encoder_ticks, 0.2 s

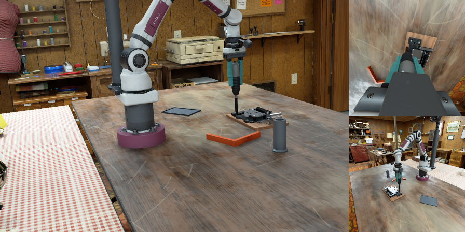R joints -10 29 98 -18 63 -103, 407 64 153, 0 -2 -100, 99 11 0, 32. Camera -315 -1402 450, 29 92 -25, 95 -32 -7
1939,2375,3162,1841,2764,873,32

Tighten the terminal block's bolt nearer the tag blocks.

1940,2371,3165,1843,2762,857,0
